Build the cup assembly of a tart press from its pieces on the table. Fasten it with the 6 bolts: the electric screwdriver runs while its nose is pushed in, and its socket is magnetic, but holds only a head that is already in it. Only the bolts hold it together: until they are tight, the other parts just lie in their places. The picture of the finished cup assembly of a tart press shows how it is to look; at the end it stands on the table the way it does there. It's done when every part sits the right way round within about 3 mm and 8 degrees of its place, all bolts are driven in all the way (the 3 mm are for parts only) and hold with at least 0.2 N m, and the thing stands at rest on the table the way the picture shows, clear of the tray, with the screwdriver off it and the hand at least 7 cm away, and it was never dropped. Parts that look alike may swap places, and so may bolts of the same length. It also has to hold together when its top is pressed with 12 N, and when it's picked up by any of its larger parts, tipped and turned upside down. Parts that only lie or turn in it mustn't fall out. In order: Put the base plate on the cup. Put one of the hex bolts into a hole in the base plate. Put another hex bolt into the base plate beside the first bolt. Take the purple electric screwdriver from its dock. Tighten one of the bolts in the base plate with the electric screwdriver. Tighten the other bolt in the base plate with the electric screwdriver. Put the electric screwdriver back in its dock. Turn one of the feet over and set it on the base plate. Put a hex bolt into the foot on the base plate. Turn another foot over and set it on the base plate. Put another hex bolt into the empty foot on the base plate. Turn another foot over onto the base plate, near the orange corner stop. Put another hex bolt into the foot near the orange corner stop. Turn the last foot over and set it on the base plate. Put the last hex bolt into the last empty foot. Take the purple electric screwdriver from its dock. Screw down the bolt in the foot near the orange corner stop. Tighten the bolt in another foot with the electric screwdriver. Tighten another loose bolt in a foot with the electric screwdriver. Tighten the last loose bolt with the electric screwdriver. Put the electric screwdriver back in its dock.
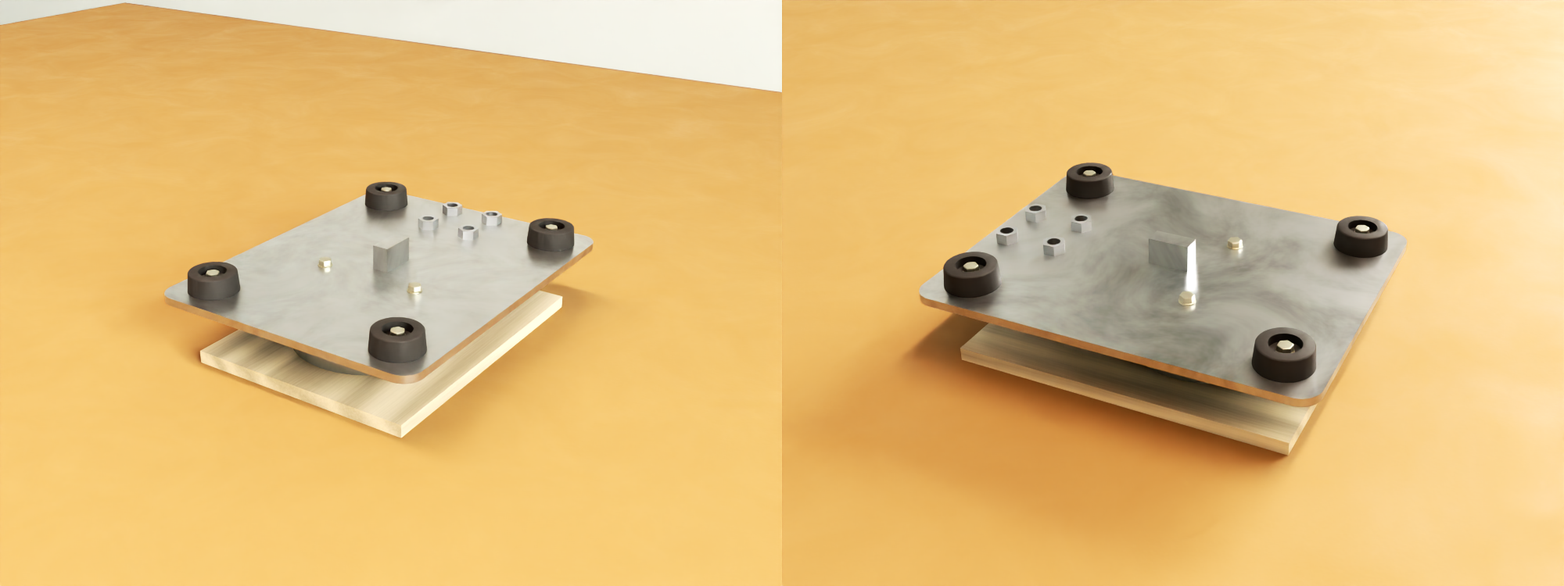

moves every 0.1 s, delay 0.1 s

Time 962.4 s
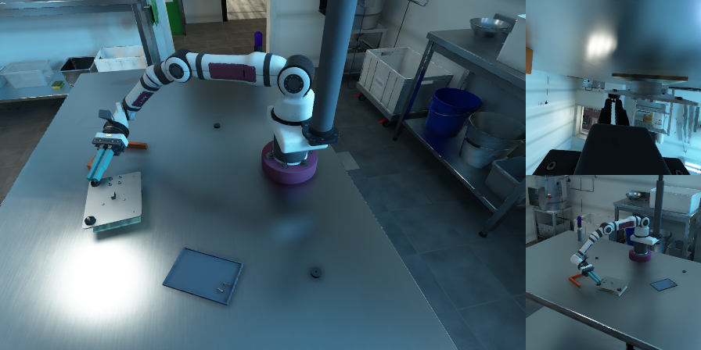C543 R386635386491525404600500491006

hold
R500500500500500500514
R500500500500500500504
hold
R500498501
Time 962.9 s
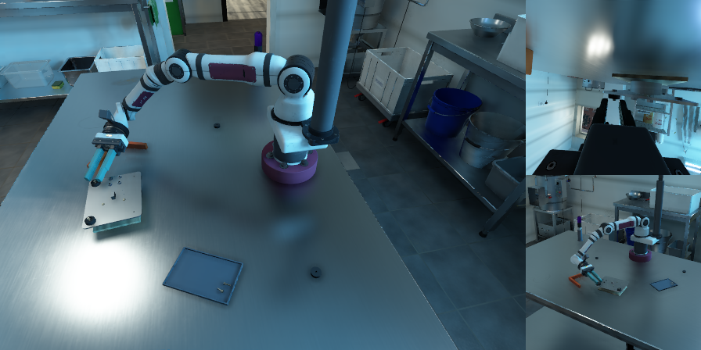C543 R386635386491525404600500491017

R500496504500500500506
R501491509
R502488512
R502489511
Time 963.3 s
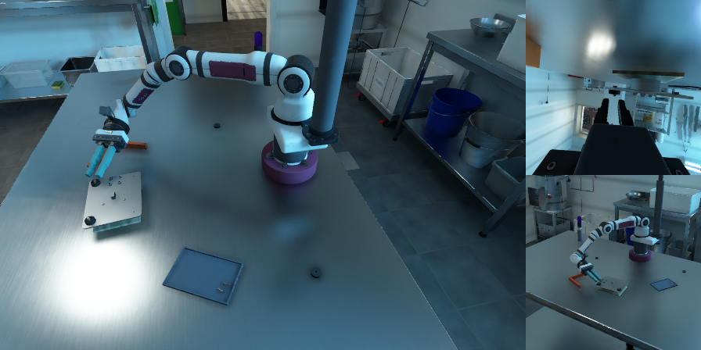C543 R386632389491525404600500491016

R501492509
R500495505
hold
hold
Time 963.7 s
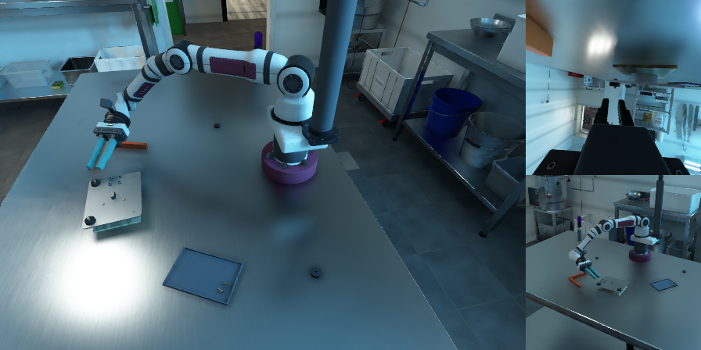C543 R387629392491525404600500491016

hold
hold
hold
hold
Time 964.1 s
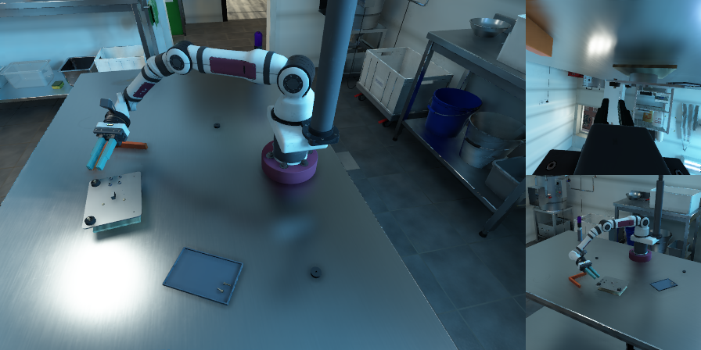C543 R387629392491525404600500491016

hold
hold
hold
hold
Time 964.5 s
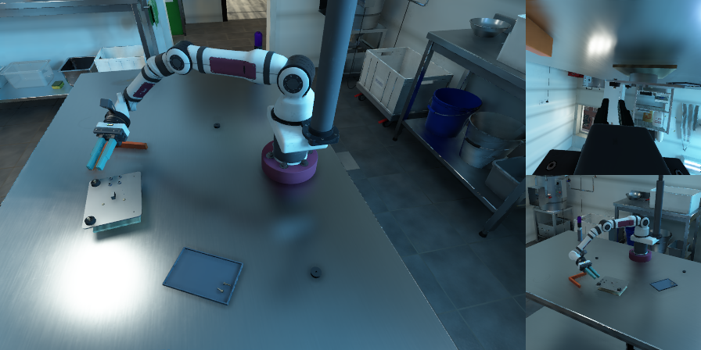C543 R387629392491525404600500491016

hold
hold
hold
hold
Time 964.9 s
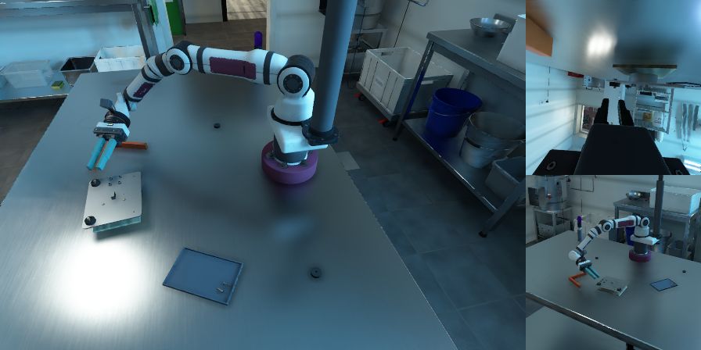C543 R387629392491525404600500491016

hold
hold
hold
hold
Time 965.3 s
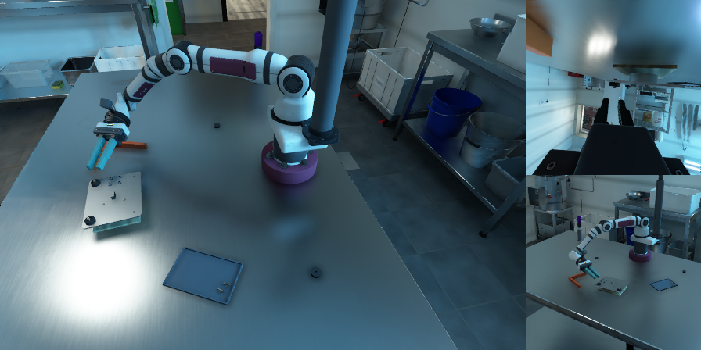C543 R387629392491525404600500491016

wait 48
R501500501500501499500
R504501503502501498500
R507502508505502497520
R511503513508503496500
R516505518511504494500
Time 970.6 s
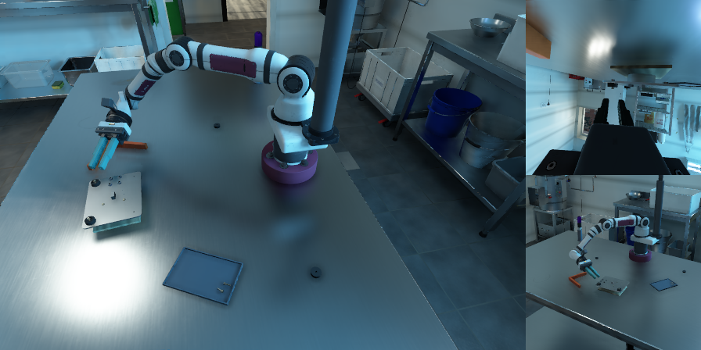C543 R388630393490528405599498489020

R520507523514505492500
R523508525516505490500
R524507526517505490500
R524506526517505490500
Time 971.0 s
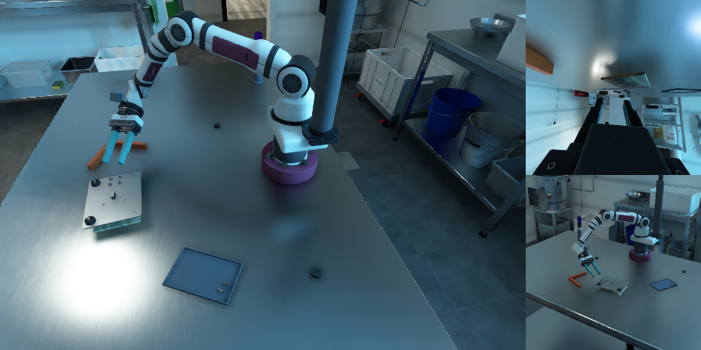C543 R396633402487546412598490480036

R524505528516505490500
R524506528516505490500
R524507528517505490500
R524506528517506490500
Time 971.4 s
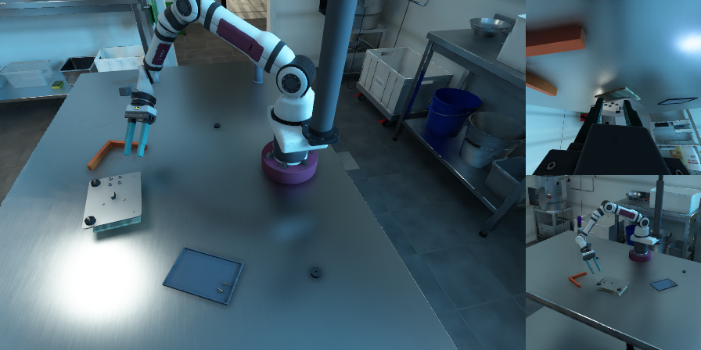C543 R406635413487566426594484469036

R524506529517506490500
R524506529517506490500
R525506528517506489500
R526505528517506489500
